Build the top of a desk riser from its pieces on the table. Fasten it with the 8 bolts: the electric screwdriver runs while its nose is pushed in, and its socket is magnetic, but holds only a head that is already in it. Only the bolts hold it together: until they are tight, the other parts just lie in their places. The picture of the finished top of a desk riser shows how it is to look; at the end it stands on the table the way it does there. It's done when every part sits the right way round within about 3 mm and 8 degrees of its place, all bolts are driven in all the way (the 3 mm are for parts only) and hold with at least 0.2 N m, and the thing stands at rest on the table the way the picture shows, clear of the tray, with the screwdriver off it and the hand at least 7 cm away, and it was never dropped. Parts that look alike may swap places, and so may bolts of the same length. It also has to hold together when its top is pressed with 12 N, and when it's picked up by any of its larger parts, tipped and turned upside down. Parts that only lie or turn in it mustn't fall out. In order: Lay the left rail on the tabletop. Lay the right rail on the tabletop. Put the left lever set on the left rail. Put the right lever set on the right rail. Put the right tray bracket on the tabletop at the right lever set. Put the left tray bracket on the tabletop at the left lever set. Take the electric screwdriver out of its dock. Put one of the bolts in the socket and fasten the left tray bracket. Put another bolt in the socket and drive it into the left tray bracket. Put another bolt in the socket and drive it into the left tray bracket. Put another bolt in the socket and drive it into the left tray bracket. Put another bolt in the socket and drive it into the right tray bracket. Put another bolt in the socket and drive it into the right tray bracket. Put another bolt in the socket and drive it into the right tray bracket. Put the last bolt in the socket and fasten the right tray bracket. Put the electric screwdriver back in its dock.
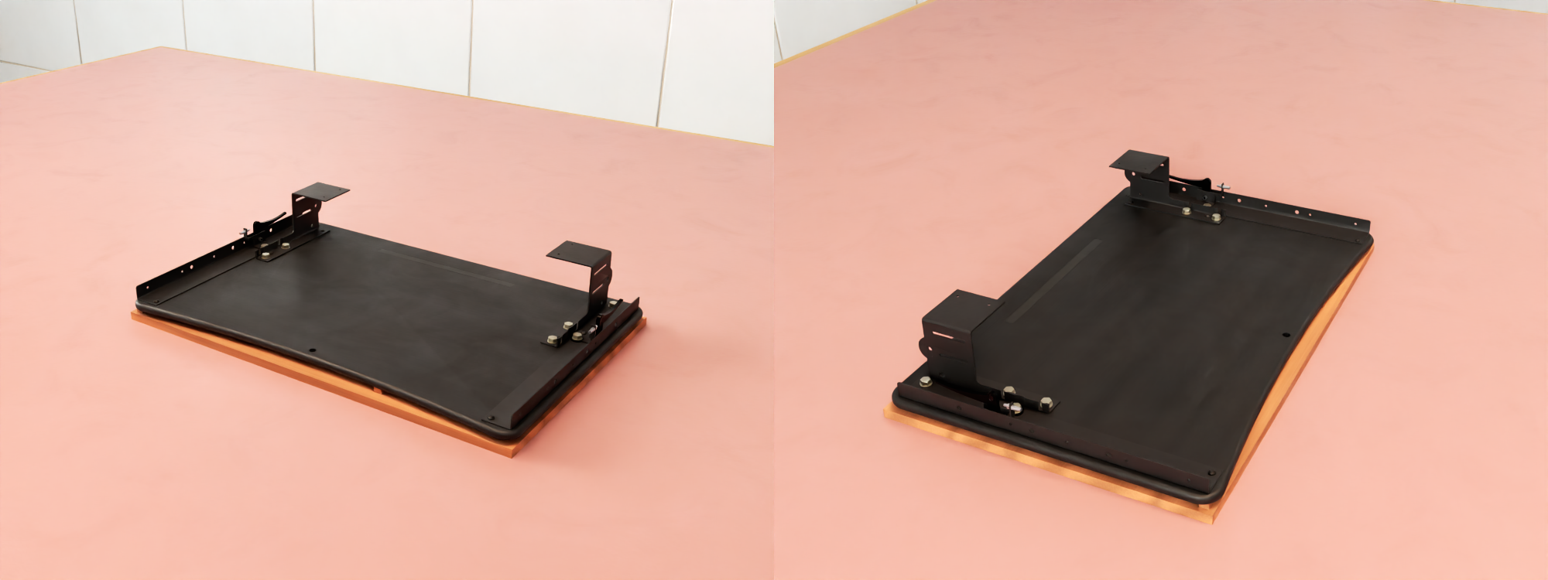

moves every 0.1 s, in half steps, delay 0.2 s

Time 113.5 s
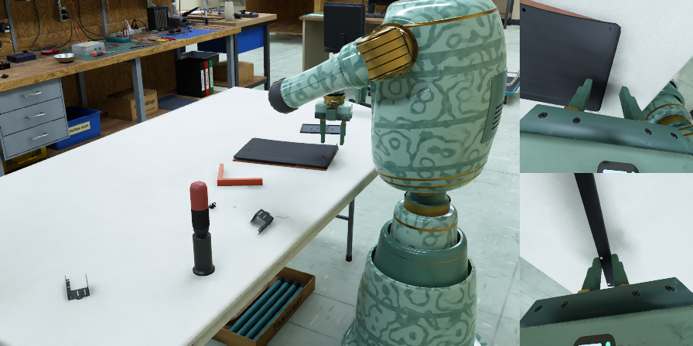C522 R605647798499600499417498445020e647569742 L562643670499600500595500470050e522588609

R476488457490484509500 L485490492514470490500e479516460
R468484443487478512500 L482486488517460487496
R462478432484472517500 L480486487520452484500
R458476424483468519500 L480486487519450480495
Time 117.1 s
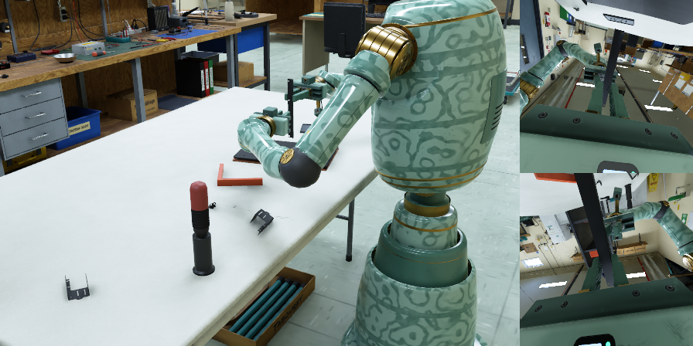C522 R526603662441501420580500441020e630606724 L523613652543500590410499543013e527609535

R502500499 L502498499
hold
hold
hold
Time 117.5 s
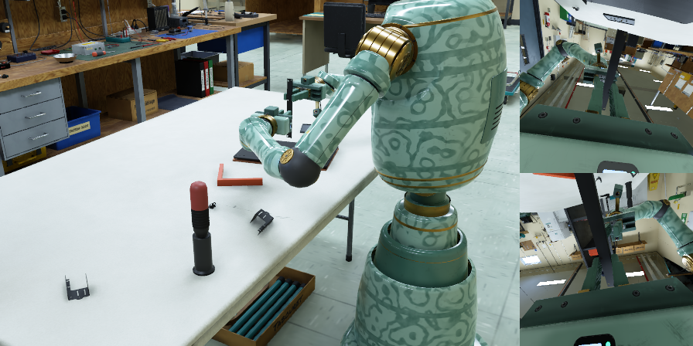C522 R525603661441500419581501441020e629607723 L524613653543500590410499543013e527609536

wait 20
L503500503
L505500509
L509498516
L512498522499500498500
L515498525498500499500
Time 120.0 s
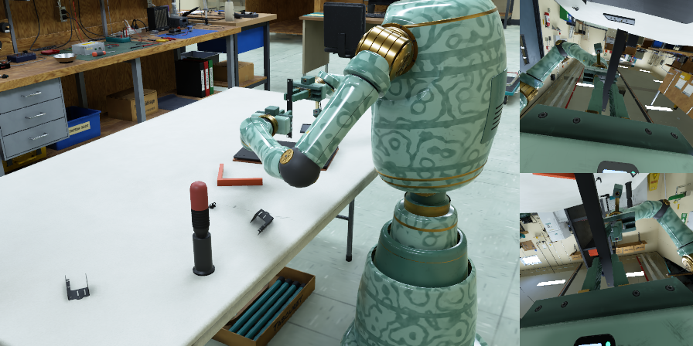C522 R526603661441500419581501441019e630606723 L525613654543500590410499543013e527610536

L515498525
L512498522
L509498516
L507500511
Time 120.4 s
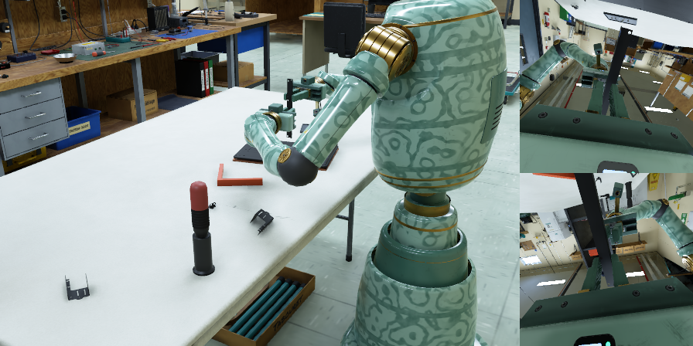C522 R526603661441500419581501441019e630606723 L528613659543501590410500543013e526611540

L506500507
hold
hold
hold
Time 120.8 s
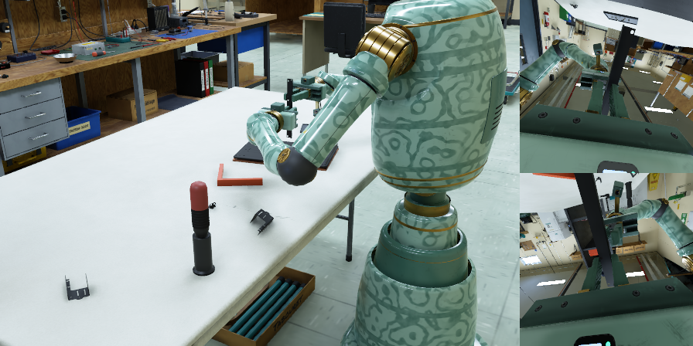C522 R526603661441500419581501441019e630606723 L529613661543501590410500543013e526611542

hold
hold
hold
L500500500500500500487
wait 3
R500500500501500502514
R500500500501500502508
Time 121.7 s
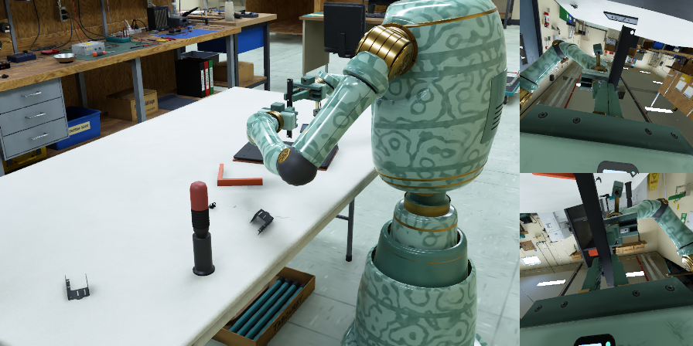C522 R526603661441500419581501441019e629606723 L529613661543501590410500543000e526611543

hold
hold
R502498501
R506498507
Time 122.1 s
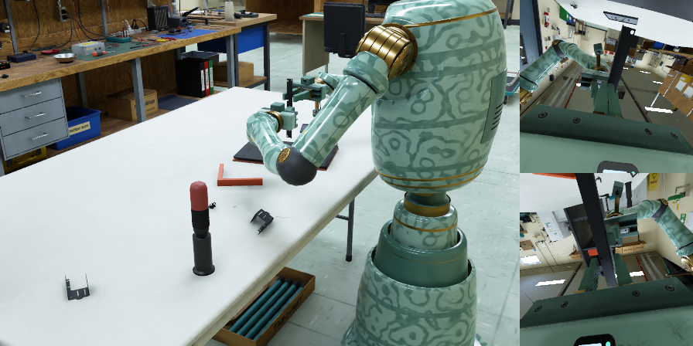C522 R525603661441500419581502441027e629607723 L529613662543501590410500543000e526611543

R511498511
R518498520
R520498526
R522500527
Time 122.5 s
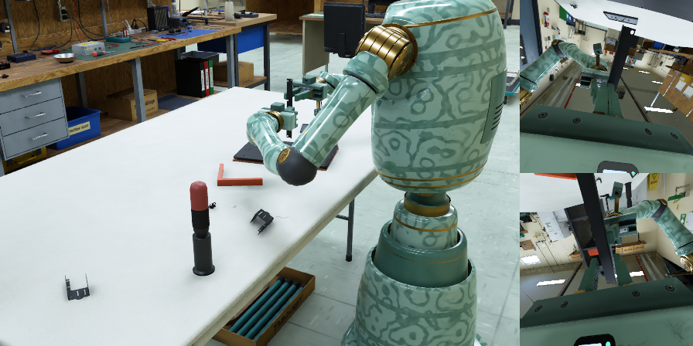C522 R527603662441500419581502441027e631606723 L529613662543501590410500543000e526611543

R520500526
R515498519
R508498512
R504498505
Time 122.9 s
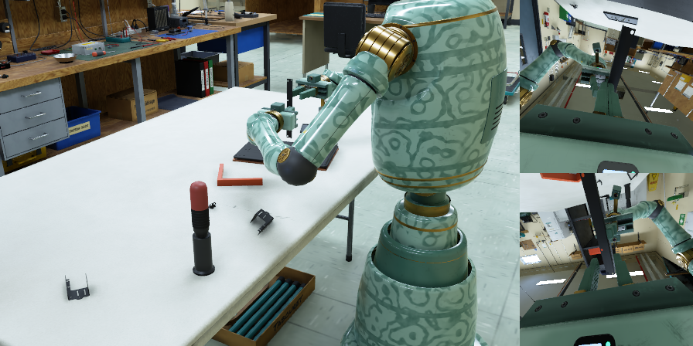C522 R531603668441500419581502441027e636605725 L529613661543501590410500543000e526611543

hold
hold
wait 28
R502500499502500499500 L498500499499500504500
R502500499506500500500 L494502500499500513500
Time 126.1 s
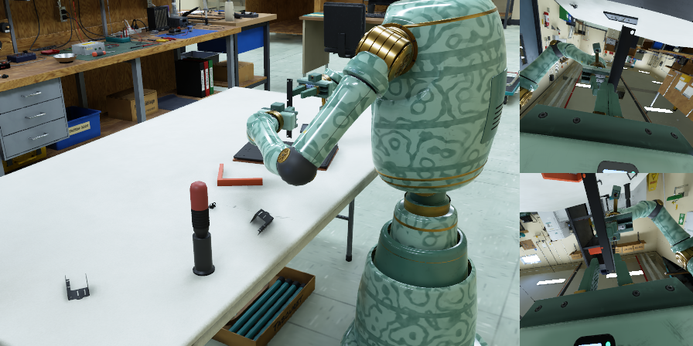C522 R532602670441500419581502441027e637605725 L529613662543501590410500543000e526611543

R502502501515500502500 L489508499501502525500
R503504503522498504500 L481514499500504537500
R503506503528496505500 L475516501499506548500
R504506505535496505500 L471518502498508554500
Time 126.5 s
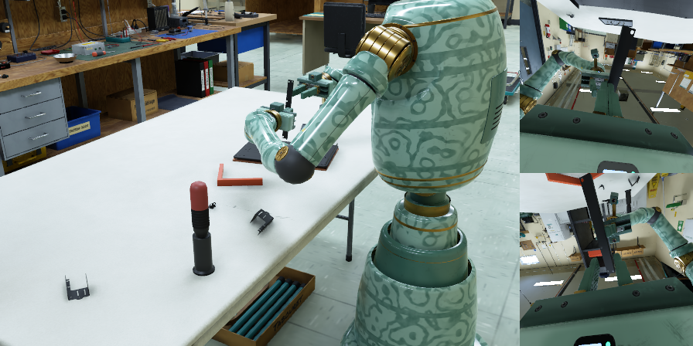C522 R532603670441506419581507441027e637603726 L527615661543506590411488544000e525610543

R505506505537496506500e491458529 L469520500498510559500
R506506507539494506500 L469520500497512557500
R506506507538492504500 L469518500496514555500
R508506506538490504500 L469518500497516557500
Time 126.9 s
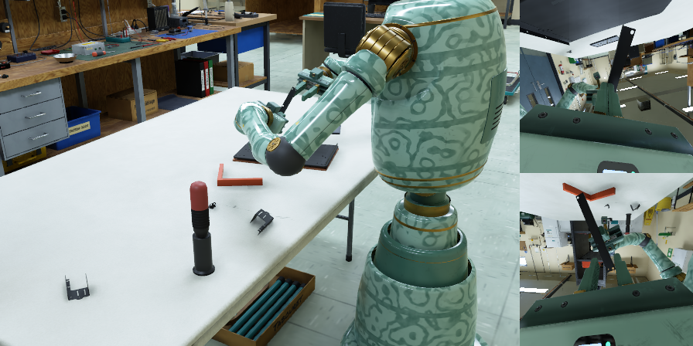C522 R533605671443523421582524448027e636597731 L520619662543525587426455550000e520606545

R508506506538490504500 L469520500496520555500
R506504507538488504500 L468520498496522553500
R506504507536488504500 L468518498496524553500
R508504506536486503500 L468518498494526554500
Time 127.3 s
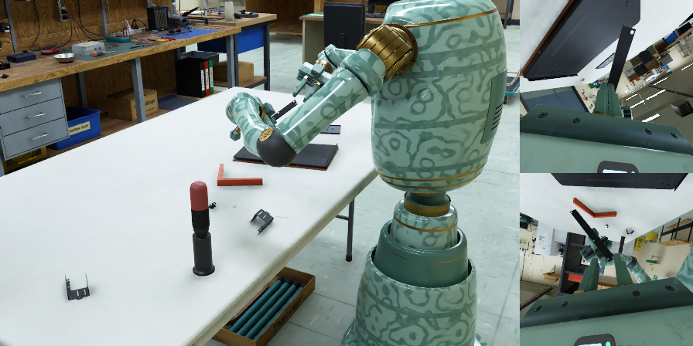C522 R534607672447543427584540463027e633589736 L513623662540544580458431559000e515602548

R510506506538484502500 L468518498493530552500
R508506506537482500500 L468518498493532550500
R507504509535482501500 L468518498492534548500
R507504509535482501500 L466518497492536546500
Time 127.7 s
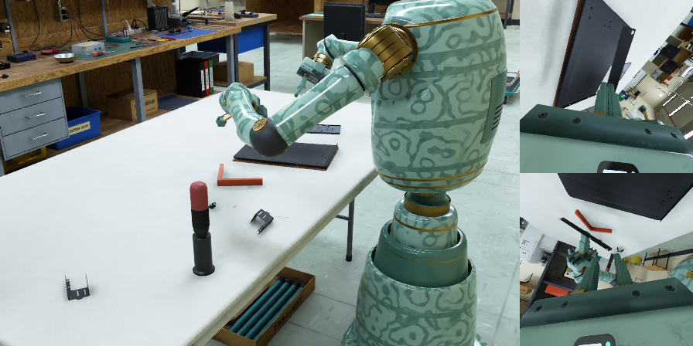C522 R536608674454561436586549485027e629584738 L506627662535562571499425566000e511598553

R509504510535480499500 L466518497491536544500
R508504508532478497500 L468516498489538542500
R508502508532478497500 L468516498489540542500
R508502508532476497500 L466516497488542541500
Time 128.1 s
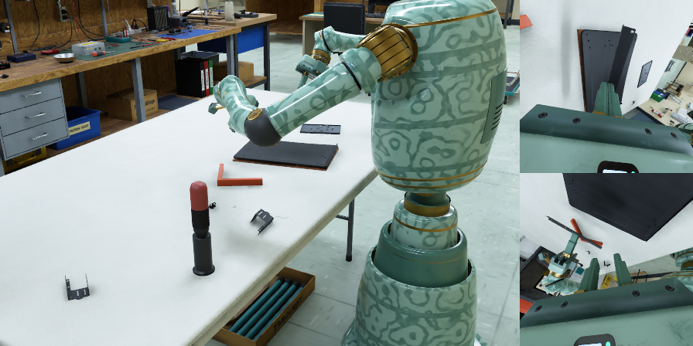C522 R538610676462576448586550510027e623579739 L499631661529576558541435565000e508594560

R508504508532476495500 L468516496487544537500
R509504510531476493500 L468516496487546535500
R509502510529476492500 L468514496486546533500
R508502508529474492500 L468514496484546531500
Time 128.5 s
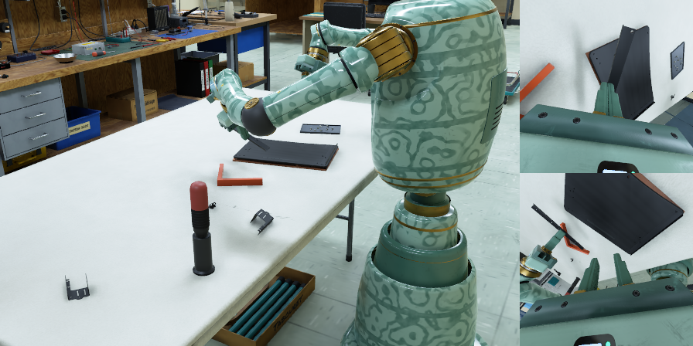C522 R540611678473588462583542537027e616574739 L492635661522588542576458549000e506590568

R508502508529472492500 L466514497483548530500
R509502510528474490500 L465516495482548526500
R509502510526474489500 L465514495482550524500
R509500510525474487500 L467514494481550522500
